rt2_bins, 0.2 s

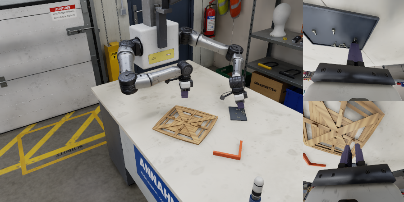R 459 -73 155, 0 0 -100, -89 45 0, 13. L 605 259 32, 18 20 -96, -75 66 0, 0. Base. Camera 1524 -851 896, -77 40 -51, 49 87 -6

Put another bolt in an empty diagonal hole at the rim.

0 128 128 128 128 128 128 219 127 127 124 128 128 128 255 128 128 128
